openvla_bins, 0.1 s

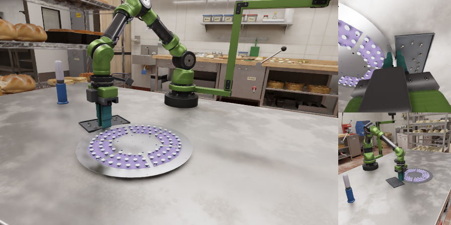R -209 34 647, -5 95 31, -73 -24 63, 15. Camera 263, 5 -95 -30

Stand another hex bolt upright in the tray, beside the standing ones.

126 123 129 132 139 126 50
